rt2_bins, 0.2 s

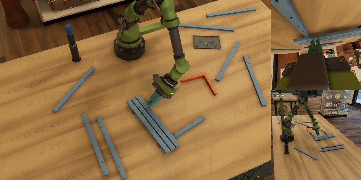R 394 -51 52, 13 -68 -72, 98 19 0, 6. Camera 1026 -385 1171, -53 22 -82, 38 92 -1

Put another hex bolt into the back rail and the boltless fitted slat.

0 123 126 127 130 132 128 237
